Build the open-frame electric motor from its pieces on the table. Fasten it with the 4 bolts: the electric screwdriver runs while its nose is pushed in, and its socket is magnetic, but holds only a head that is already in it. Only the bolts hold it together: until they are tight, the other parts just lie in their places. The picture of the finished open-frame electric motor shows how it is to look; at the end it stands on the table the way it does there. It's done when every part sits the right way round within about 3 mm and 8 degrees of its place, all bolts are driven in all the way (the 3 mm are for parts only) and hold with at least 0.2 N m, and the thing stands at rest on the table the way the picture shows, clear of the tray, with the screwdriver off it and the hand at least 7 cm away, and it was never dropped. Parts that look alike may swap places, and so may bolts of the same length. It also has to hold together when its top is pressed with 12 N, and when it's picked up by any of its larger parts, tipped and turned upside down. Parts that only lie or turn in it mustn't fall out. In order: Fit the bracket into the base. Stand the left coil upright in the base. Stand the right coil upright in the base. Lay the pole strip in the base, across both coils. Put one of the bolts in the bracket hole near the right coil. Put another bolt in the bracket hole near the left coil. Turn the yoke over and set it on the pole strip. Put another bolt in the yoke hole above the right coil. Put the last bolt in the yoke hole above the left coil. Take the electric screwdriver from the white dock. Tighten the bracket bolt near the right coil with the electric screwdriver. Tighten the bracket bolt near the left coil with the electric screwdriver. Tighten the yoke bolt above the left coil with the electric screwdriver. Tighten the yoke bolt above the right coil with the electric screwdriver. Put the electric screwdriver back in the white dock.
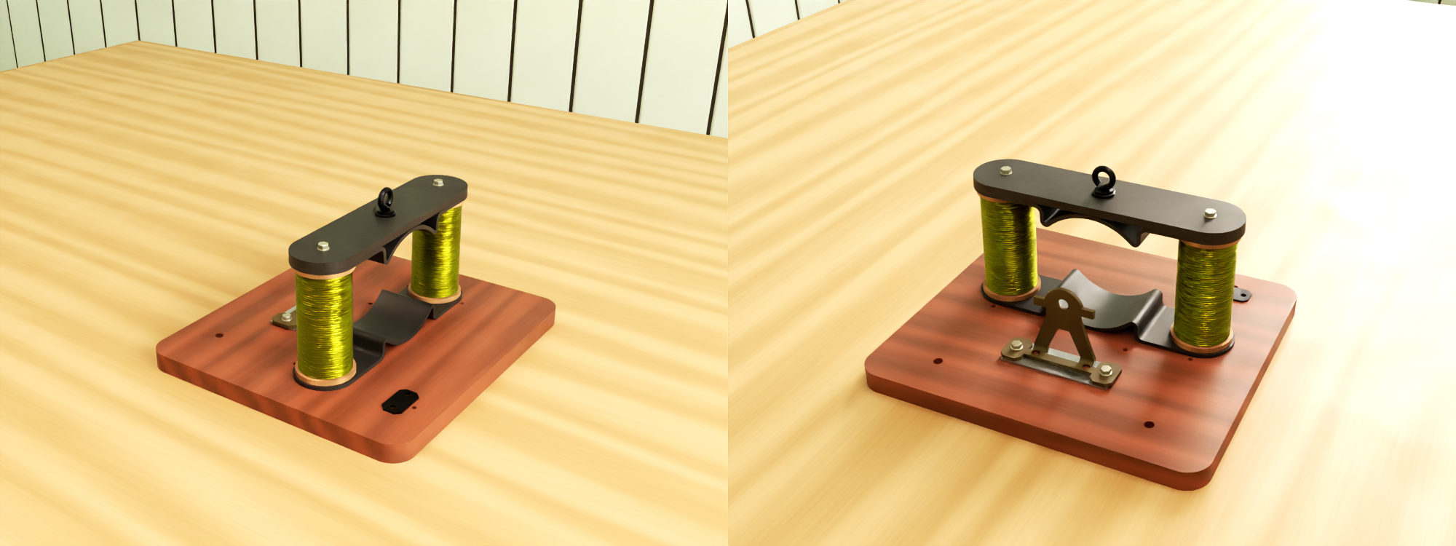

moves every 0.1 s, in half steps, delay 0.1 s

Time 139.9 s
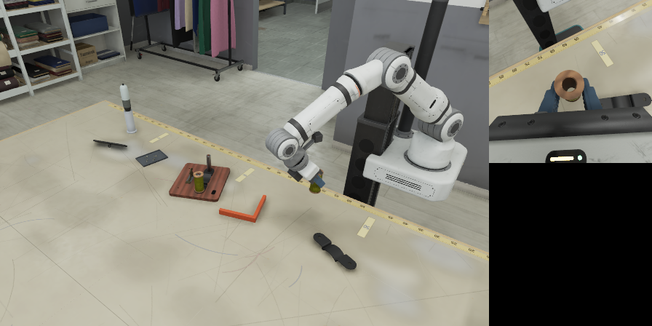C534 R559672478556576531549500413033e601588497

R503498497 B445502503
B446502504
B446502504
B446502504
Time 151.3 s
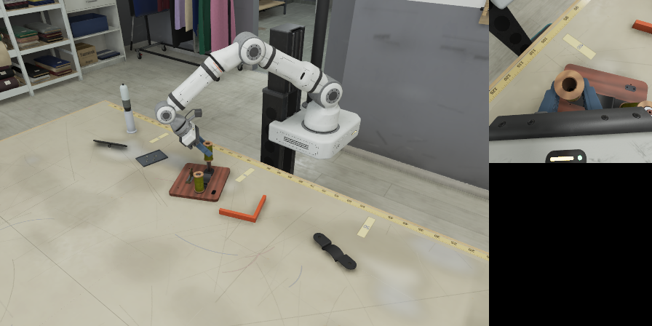C534 R470690546564576509514500401033e507596569

R500540500
R500538500
R500532500
R500524500
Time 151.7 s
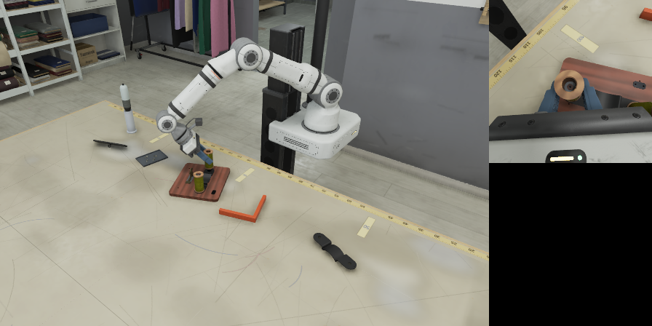C534 R470699546564576509514500401033e505601568

R500516500
R500510500
R500506500
hold
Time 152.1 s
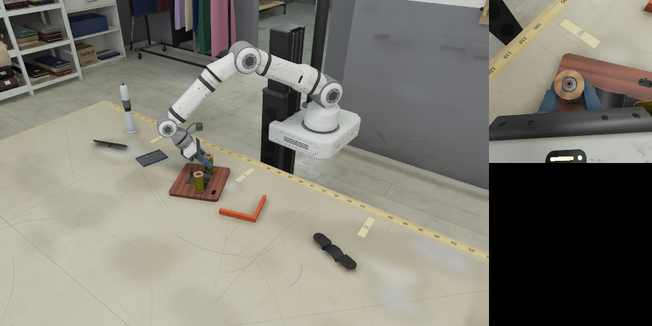C534 R470703546564576509514500401033e503603567

hold
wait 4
R500506500500500500514
hold
hold
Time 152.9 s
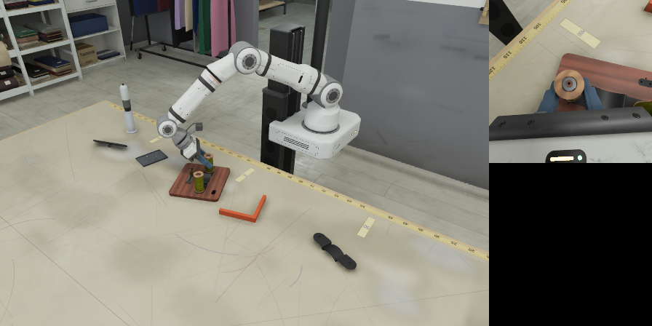C534 R470703546564576509514500401039e503603567

hold
hold
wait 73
R496494499
R491484498
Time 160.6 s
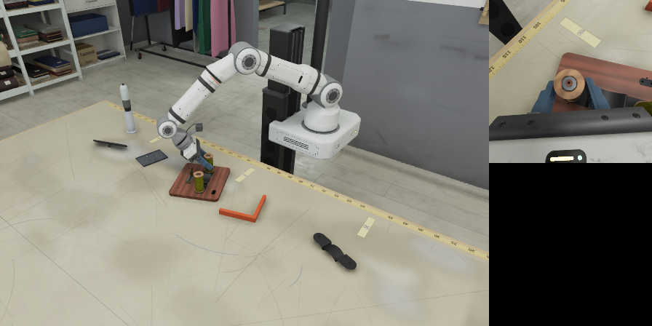C534 R470703546564576509514500401047e503603567

R480472499
R473460498
R474448497502502501500
R482442493503504503500
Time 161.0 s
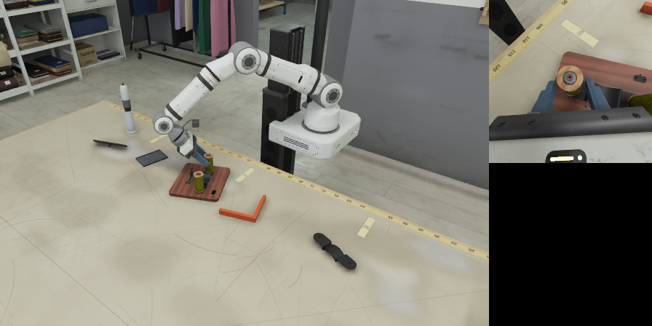C534 R466698545564576509514500401047e503603568

R496444483509508508500
R507454472514514511500
R523466457520518517500
R531474443523520519500
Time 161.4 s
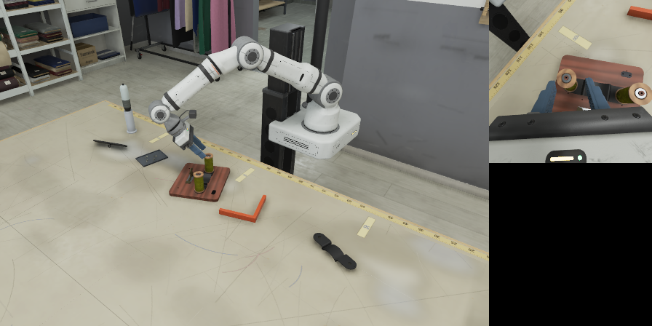C534 R465687542561579510507507401047e506598567

R541482428523520522500
R549486418521520522505
R555488414518518522500
R560490412518516522503
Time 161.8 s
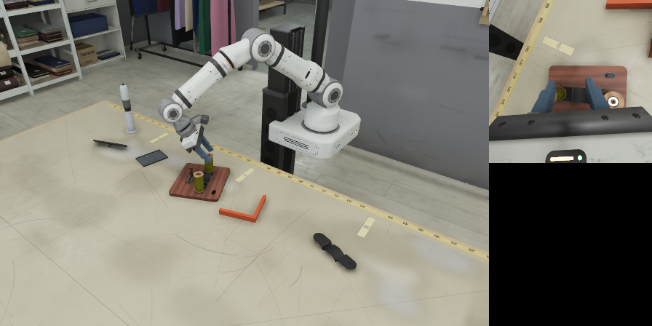C534 R473683528550585515491522403047e516589560

R564492410513514521500
R566494407512512520500
R569498409509512518500
R571504411506510518500
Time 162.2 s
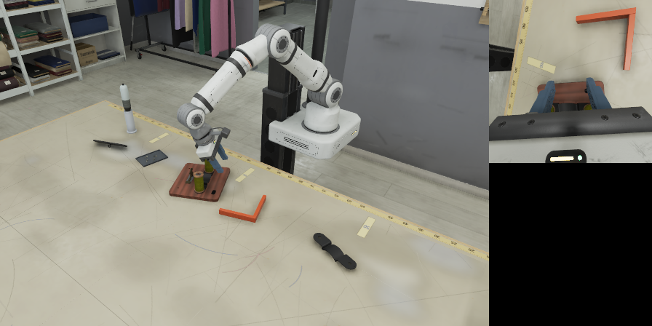C534 R486681509538591520476530408050e528584550

R571504416503510518500
R573504420503510518503
R575508422502510517500
R576510420500510516504
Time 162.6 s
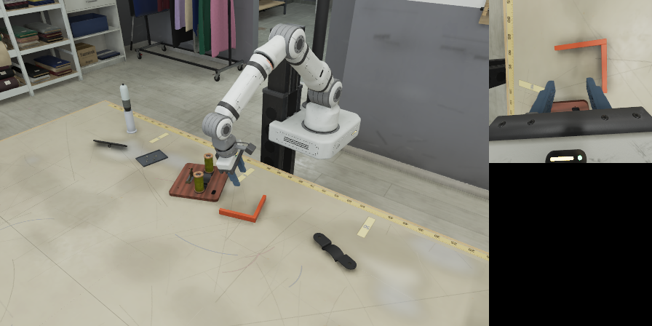C534 R502682491527594521465530411050e539582542

R579510420500510516500
R582510422499510514500
R587512426496512515500
R588512430496512515500
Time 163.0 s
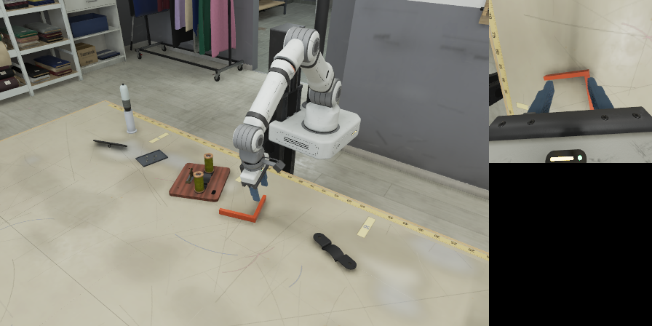C534 R519684475517597520456525414054e549582534

R589514433494514513505
R589518433493516512500
R590522437493518512497
R592524441491518511500
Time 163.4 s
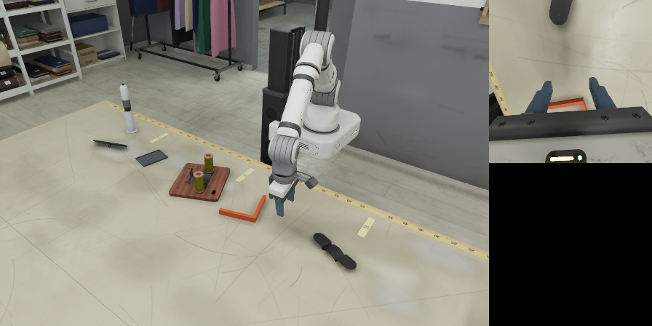C534 R537687461509599514445517418059e561583528

R595526444490522510500
R594528445490526510500
R586530449490530510500
R575534456488532508500
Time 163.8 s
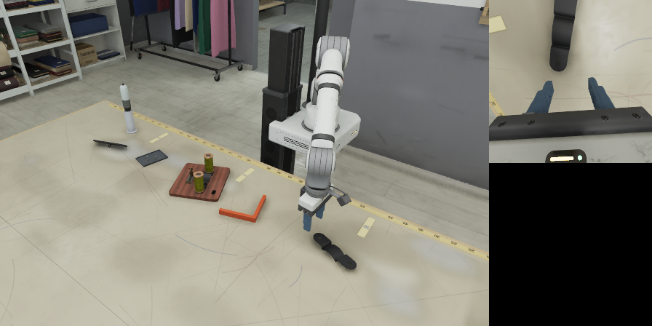C534 R557692449503600507432507427056e572586522

R554536469491528505500
R535536480493522502500
R517526488494514501500
R508518496
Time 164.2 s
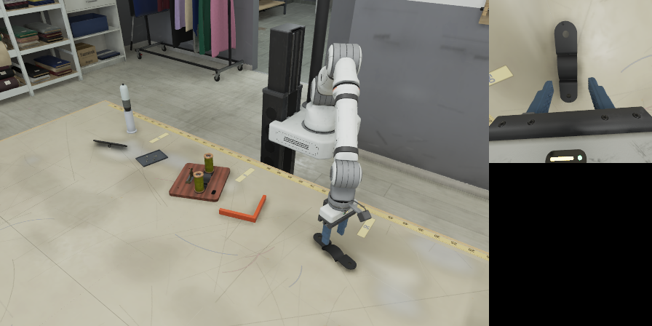C534 R570700442500600500418500442056e579590518

hold
hold
hold
hold
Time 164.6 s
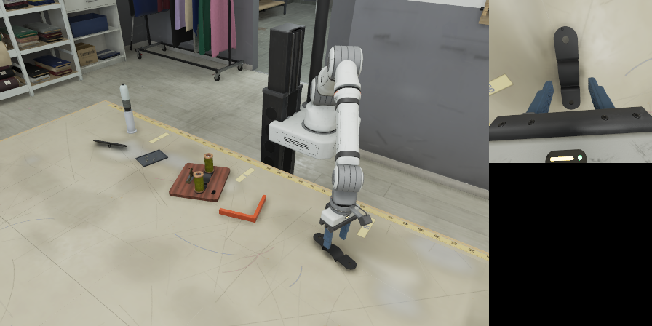C534 R571702441500600499417499445056e579591518

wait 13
R500510500
R503526500502502501500
R506540499
R506548499502502501500
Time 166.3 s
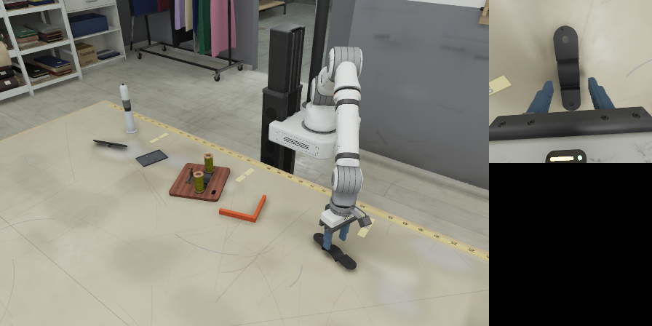C534 R571704441499600499417499445056e579592517

R504540501
R502526501
R500510500
hold
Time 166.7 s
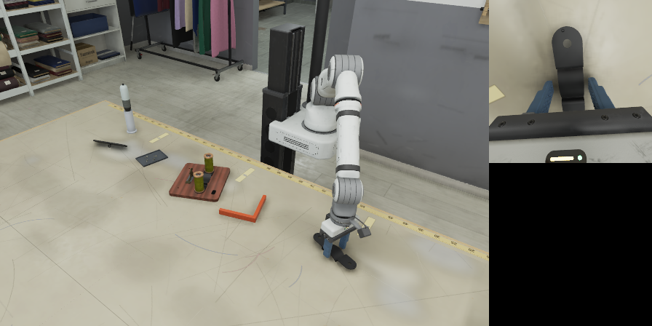C534 R572713441499600500416499446056e580597514

R499500502500500500460
R499500502500500500460
R500498500500500500460
R500498500500500500460
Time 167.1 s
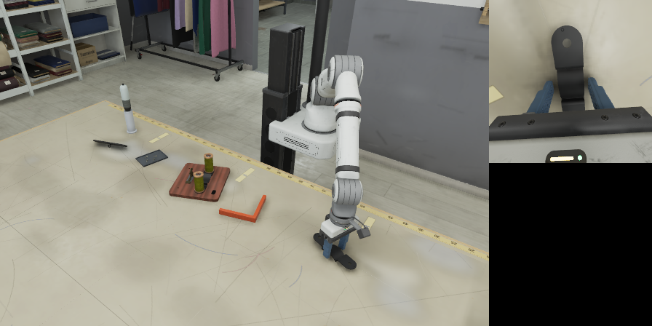C534 R572713441499600500416499446050e579597514

R500500500500500500460
R500500500
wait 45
R500496500
R500490500
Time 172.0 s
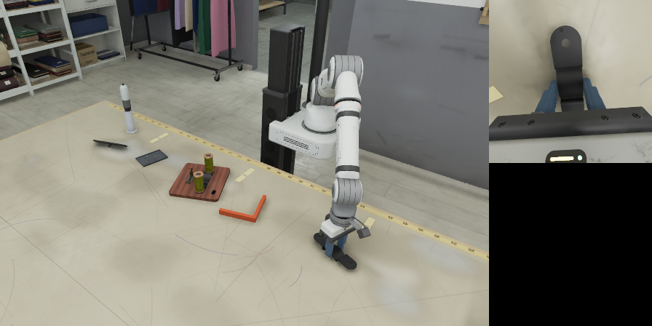C534 R572713441499600500416499446039e579597514

R491476505500502500500
R477462512500504500500
R454452524500508500500
R434450533500510500500
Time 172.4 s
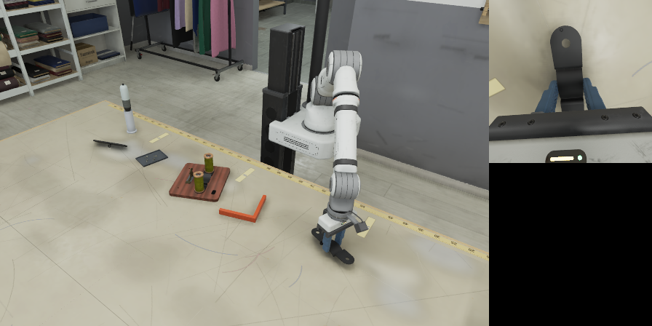C534 R569707443499600500415499447039e578594516

R419450545500514500500
R413454553500514500500
R410460556500514500500
R410464556500514500500
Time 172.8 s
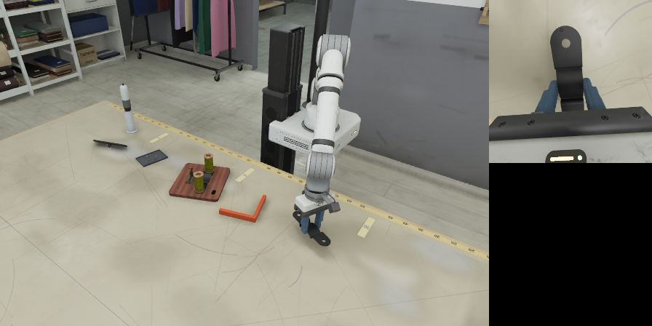C534 R552698452499600500410499456039e571585524

R410468556502516501500
R412472560502518501500
R412476563502518501500
R414476564500516500500
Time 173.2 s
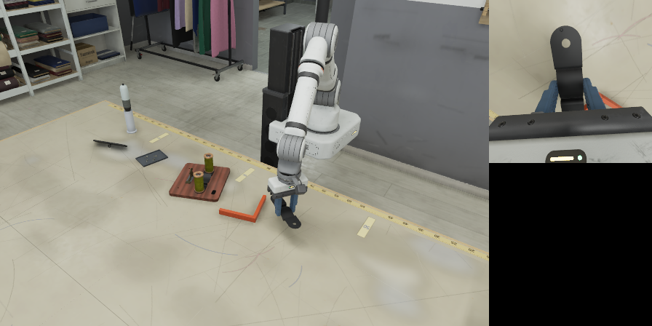C534 R533691464499600500406499467039e562578532

R414476567500516500500
R414478567500518500500
R413480568502518501500
R416480568502518501500
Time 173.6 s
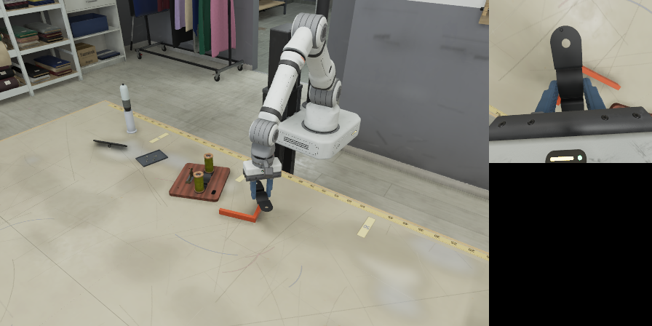C534 R514687478499600500402499479039e554573541

R418482572500518500500
R421484575499520502500
R422486579500520503500
R424488580502518501500
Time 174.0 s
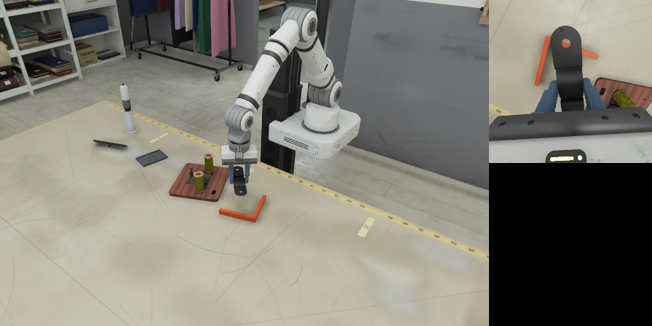C534 R497683493499600499400499493039e547571550

R424490580500518500500
R423492581500518500500
R426496584502518501500
R430500585502518501500
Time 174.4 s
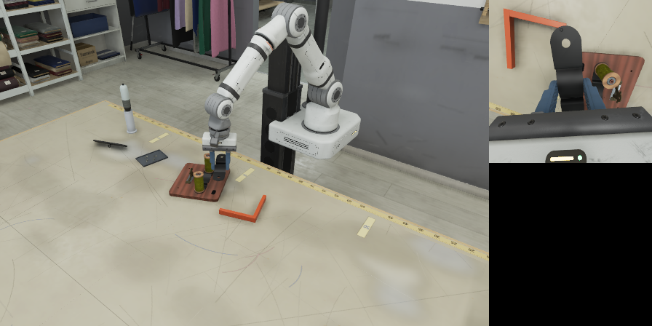C534 R481682510499600500400499506039e540569558

R436510582502518501500
R441520575500516500500
R456528557501514498500
R474532535
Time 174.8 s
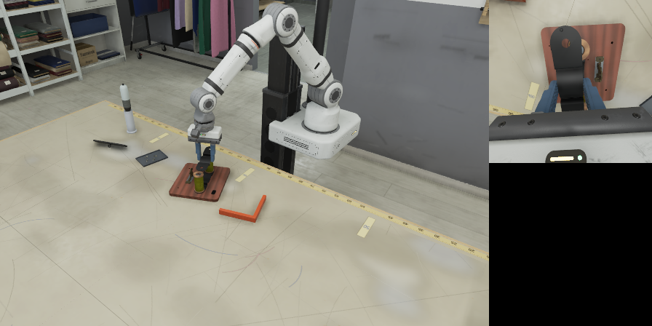C534 R467685527499600500402499518039e533571565

R489528517503504500500
R496520505
R500510500
R501504498
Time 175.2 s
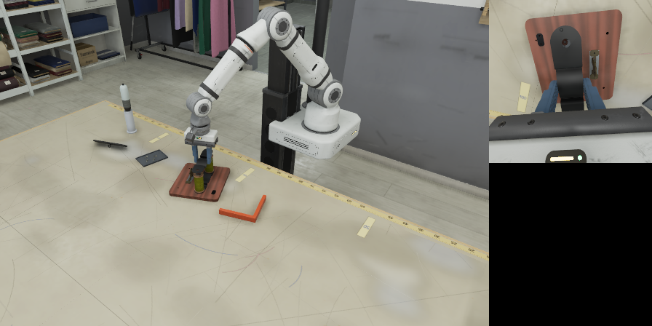C534 R465690530500600502402499521039e528574566

hold
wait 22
R500502500
R502504501
R502508501
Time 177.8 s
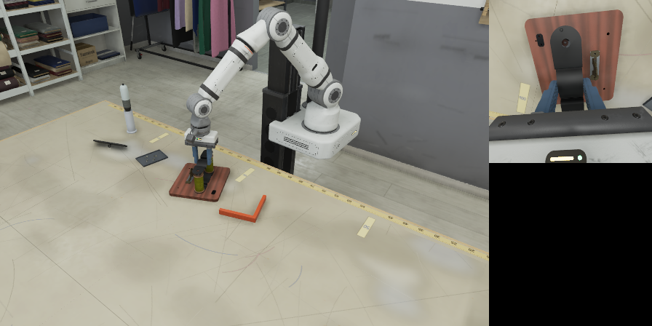C534 R465691530499600502402499521039e528574565

R502512501
R502512501
R500510500
R500506500
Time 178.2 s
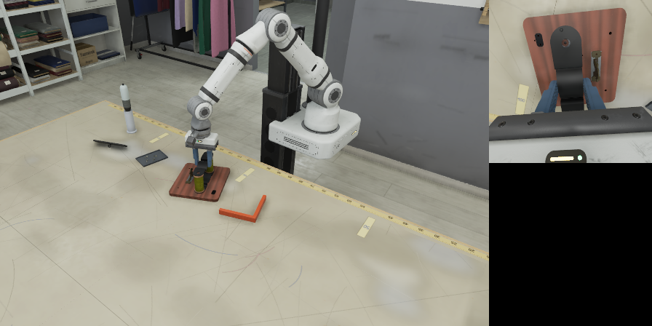C534 R465693530500600502402499521039e527575565

R503506500
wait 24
R503506500
R504504501
hold
hold
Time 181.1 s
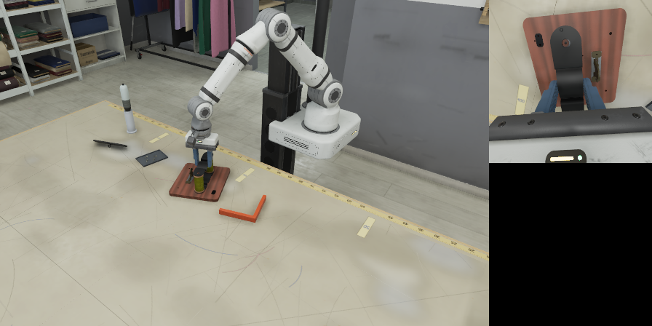C534 R465693530499600501402499521039e528575565

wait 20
R501502498
hold
R503504497
hold
hold
R504502498
hold
R503502500
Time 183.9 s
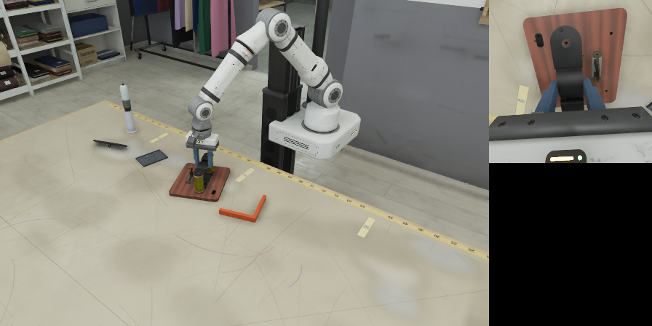C534 R466694530499600501402499521039e528575565

hold
R502502501
hold
R503502500
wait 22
R501502498
hold
R500502497
hold
R501502498
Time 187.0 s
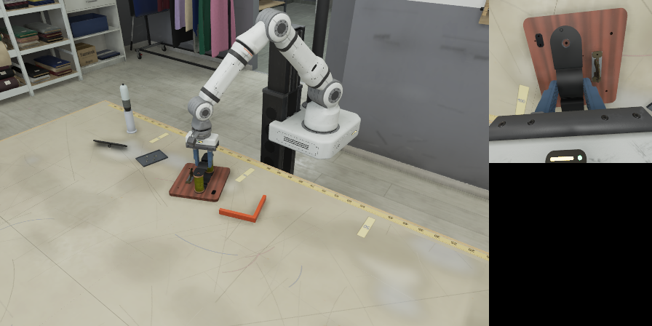C534 R466694530499600501402499521039e527575565

hold
R503502500
R502502501
hold
R499502502
R500502500
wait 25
R499502502
hold
R497502500
R498502499
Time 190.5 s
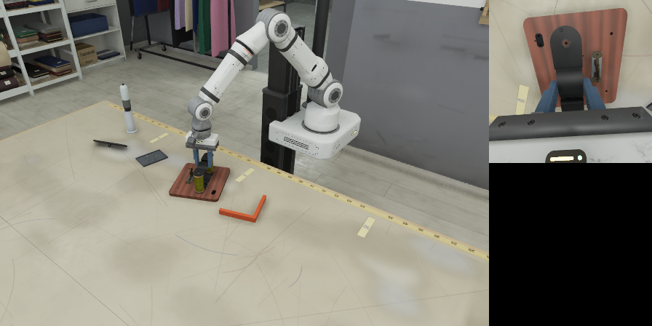C534 R465694530499600501402499521039e527575565

R501502498
hold
R504500498
R503500500
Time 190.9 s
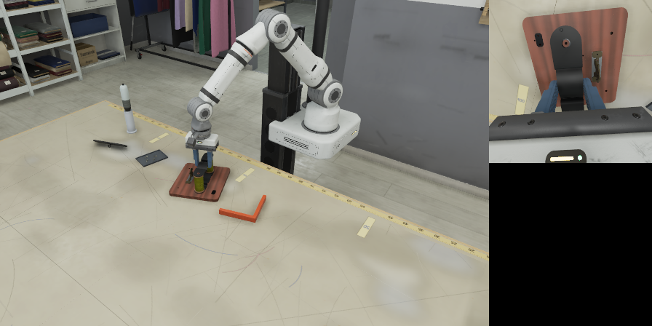C534 R465694530499600502402499521039e527575565

hold
hold
R500500500
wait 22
R500502500
R500504500
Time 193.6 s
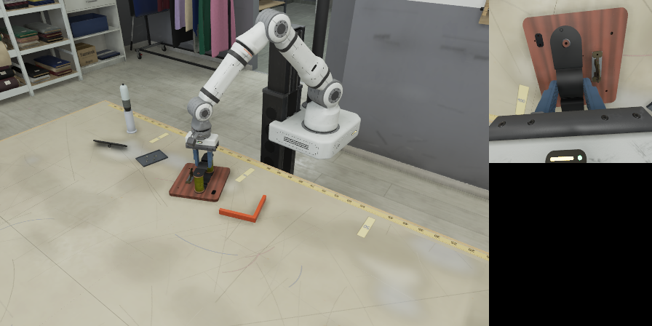C534 R465694530500600502402499521039e527575565

hold
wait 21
R500504500500498500514
R500504500500498500513
hold
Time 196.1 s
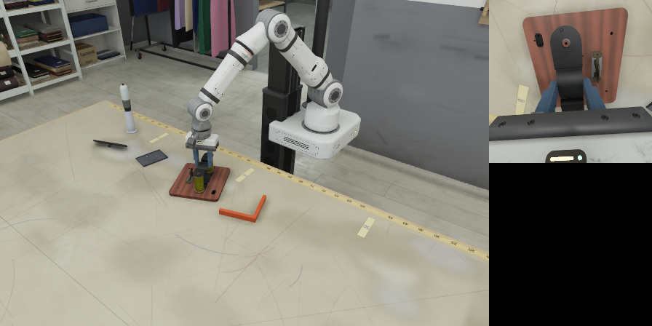C534 R465694530499600502402499521039e527575565

hold
hold
hold
hold
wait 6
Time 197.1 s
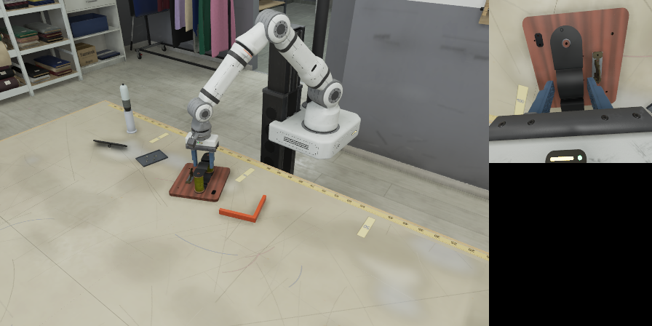C534 R465694530500600502402499520052e527576564

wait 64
R500498500
R500492500
R504482498500500500496
R513470490
R526462480498496499477
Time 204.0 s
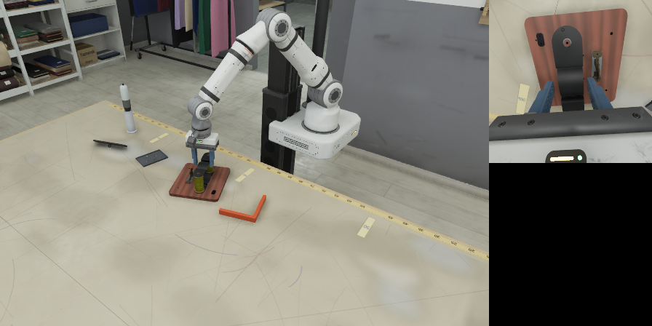C534 R466692530500600502402499520050e528575565

R549460463497492500500
R569466448497488500476
R575472437499486502500
R571478439500488500493
